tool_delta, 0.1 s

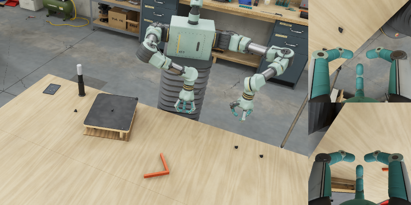R 259 1037 1264, -3 99 -16, -13 -16 -98, 24, tips 0 -20 132, 17 10 133, -18 10 132. L 575 1008 1202, 0 100 1, -77 0 63, 33, tips 0 25 133, 21 -12 132, -21 -12 132. Base. Camera 1162, 5 61 79, 100 -8 0

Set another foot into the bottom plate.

R500500500500500500501t500500500i500500500m500500500 L539471550500501516500t500500500i500500500m500500500 B500500500
